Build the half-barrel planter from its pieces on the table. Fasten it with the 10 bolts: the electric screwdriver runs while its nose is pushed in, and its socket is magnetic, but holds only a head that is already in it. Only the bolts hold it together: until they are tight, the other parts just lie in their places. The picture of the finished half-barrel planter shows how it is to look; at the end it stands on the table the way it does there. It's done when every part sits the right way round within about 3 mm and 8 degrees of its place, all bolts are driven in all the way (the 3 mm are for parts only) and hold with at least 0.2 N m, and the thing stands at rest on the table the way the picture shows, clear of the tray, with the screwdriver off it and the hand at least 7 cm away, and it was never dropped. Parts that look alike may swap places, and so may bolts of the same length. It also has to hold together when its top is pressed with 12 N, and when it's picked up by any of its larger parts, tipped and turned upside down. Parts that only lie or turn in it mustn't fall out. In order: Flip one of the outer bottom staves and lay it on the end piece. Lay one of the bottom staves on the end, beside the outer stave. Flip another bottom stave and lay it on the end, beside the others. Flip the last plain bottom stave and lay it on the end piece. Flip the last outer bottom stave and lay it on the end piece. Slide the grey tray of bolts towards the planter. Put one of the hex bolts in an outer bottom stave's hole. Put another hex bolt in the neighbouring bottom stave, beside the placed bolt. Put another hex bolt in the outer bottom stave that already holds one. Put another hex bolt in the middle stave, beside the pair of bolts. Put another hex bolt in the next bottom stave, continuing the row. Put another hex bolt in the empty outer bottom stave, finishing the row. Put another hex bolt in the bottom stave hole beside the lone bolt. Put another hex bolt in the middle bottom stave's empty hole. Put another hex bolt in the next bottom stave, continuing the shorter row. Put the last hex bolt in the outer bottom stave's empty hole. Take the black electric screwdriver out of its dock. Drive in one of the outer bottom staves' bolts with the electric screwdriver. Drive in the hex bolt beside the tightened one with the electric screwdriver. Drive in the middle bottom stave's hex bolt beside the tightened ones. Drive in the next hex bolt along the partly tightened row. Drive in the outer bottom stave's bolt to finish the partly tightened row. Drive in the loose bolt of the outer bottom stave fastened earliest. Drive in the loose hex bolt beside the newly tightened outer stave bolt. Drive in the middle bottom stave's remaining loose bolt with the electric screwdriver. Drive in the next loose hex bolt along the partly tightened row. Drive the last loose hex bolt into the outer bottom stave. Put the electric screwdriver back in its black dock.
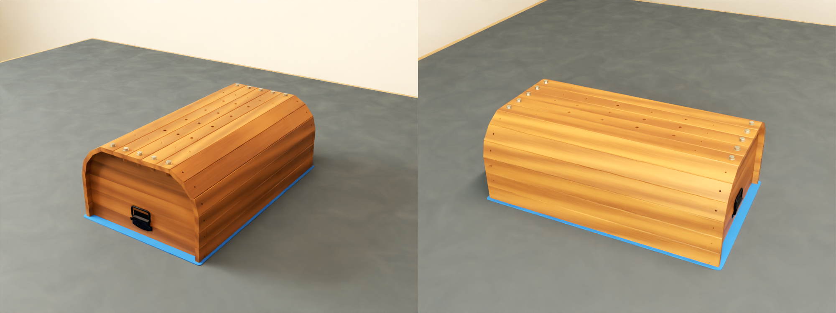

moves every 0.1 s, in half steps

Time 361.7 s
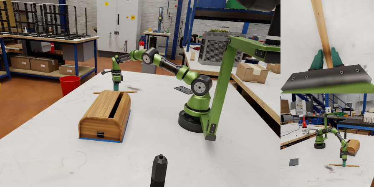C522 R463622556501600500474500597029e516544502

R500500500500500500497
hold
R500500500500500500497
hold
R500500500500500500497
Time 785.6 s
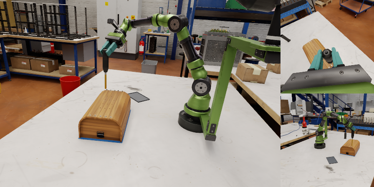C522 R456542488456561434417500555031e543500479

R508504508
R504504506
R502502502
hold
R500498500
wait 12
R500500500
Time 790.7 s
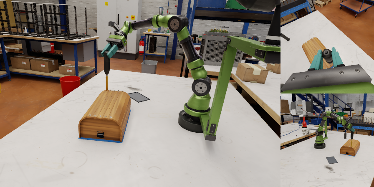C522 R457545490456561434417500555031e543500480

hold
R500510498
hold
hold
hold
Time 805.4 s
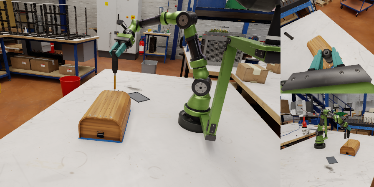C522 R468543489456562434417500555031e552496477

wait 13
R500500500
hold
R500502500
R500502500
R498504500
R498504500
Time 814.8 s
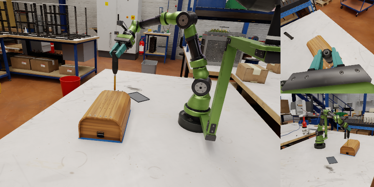C522 R468543489456561434417500555031e552496477

hold
R498502500
R498504500
hold
R500506498
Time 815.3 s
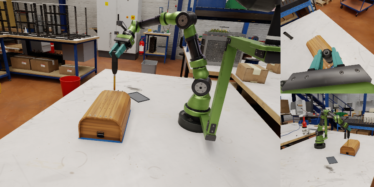C522 R467544489456562434417500556031e552496477

R500508498
hold
R500506500
hold
R500508500
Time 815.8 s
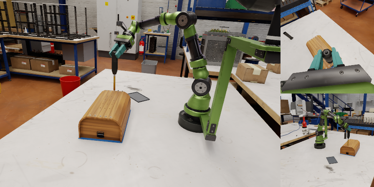C522 R467544489456561434417500556031e552496477

hold
R502508500
hold
R500506500
hold
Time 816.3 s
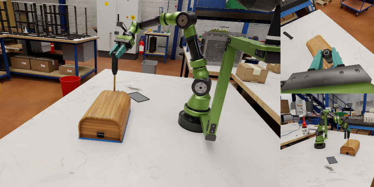C522 R468545489456561434417500556031e552496477

hold
R500506498
R500508498
hold
hold
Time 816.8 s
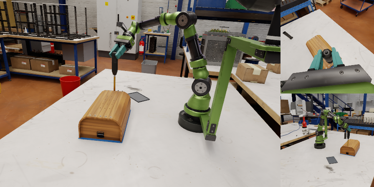C522 R468545489456562434417500556031e552496477

hold
R500506500
hold
hold
hold
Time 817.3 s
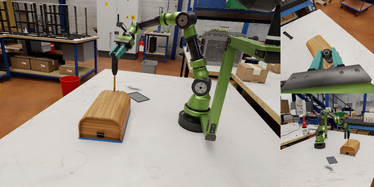C522 R468545489456562434417500555031e551496477

hold
hold
hold
hold
hold
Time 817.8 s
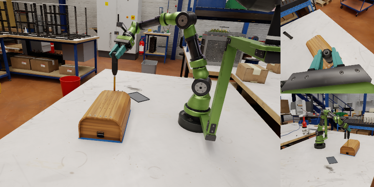C522 R468545489456562434417500555031e551496477

hold
hold
R500506500
hold
hold
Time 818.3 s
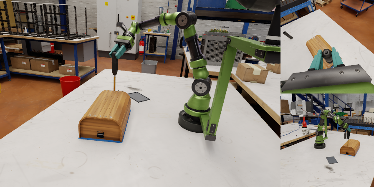C522 R468545489456561434417500555031e551496477

R500506500
hold
hold
R500506500
hold
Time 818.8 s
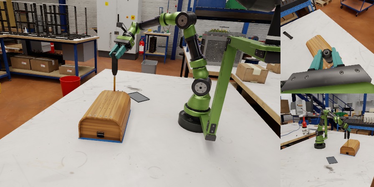C522 R468546489456561434417500555031e551496477

hold
R500506500
hold
R500506500
hold
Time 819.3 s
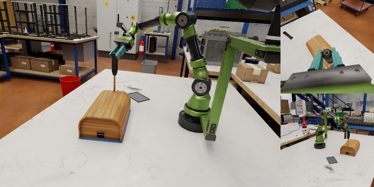C522 R468546489456561434417500555031e551496477

R500508500
hold
hold
hold
hold
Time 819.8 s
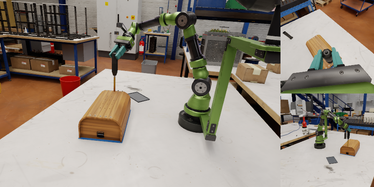C522 R468546489456561434417500555031e551496477

hold
hold
R500508498
hold
hold
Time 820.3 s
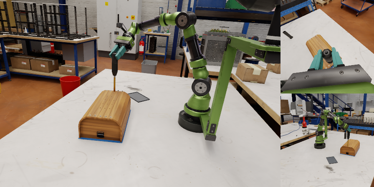C522 R468546489457562434416500555031e551496477

hold
R500506500
hold
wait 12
R500504500
R500496500
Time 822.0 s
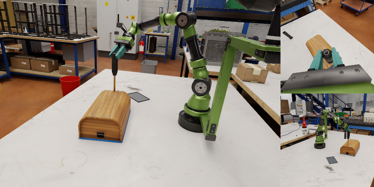C522 R468546489456561434417500555031e551496477

R502488500
R508480500
R516474500
R524484500
R522496498
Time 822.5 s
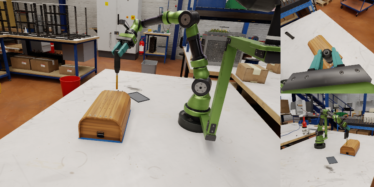C522 R471542489456562434417500556031e554495476

R514502498
hold
hold
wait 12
R500500500
R500502498
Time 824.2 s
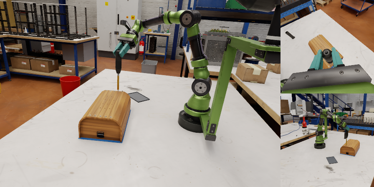C522 R472543488456562434417500556031e556495475

R500504498
R502502500
R502502502
R502502502
R502502502
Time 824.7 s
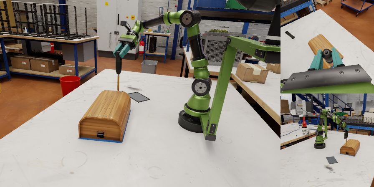C522 R473544488456562434417500556031e556495475

R502502502
R502504500
hold
R500508500
R500508500
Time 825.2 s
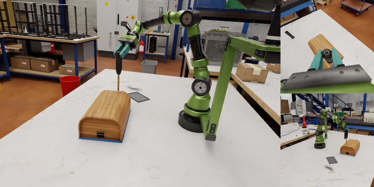C522 R473544488456561434417500556031e556495475

R500508498
R502508498
hold
R500506500
R500508500
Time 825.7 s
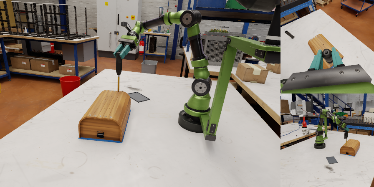C522 R473545488456561434417500556031e556494475

hold
hold
R498506500
hold
hold
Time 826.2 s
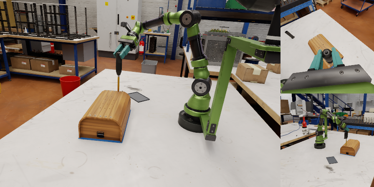C522 R473545489456561434417500556031e555495476

R500508498
hold
hold
hold
hold
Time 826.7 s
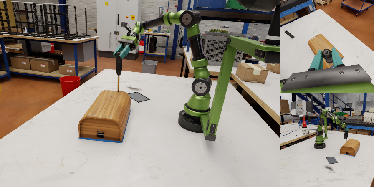C522 R473545488456561434417500556031e556495476

hold
hold
hold
hold
hold
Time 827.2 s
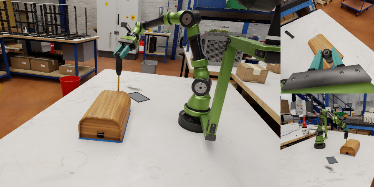C522 R473545488456561434417500556031e556495476

hold
hold
hold
hold
R500506500
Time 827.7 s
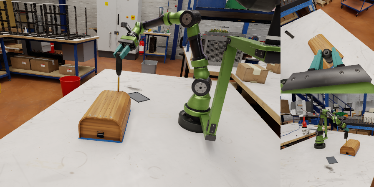C522 R473545488456561434417500556031e556495476

hold
R500508498
hold
hold
hold
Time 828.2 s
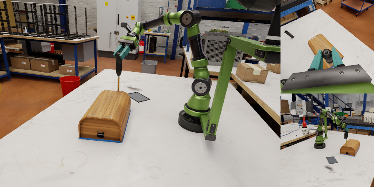C522 R473545488456561434417500556031e556495475

R500506500
hold
hold
hold
hold
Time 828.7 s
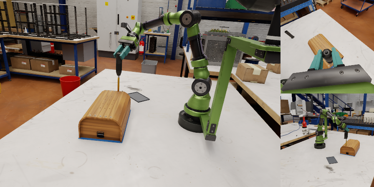C522 R473546488456561434417500556031e556495476

hold
R500508498
hold
hold
R498506500
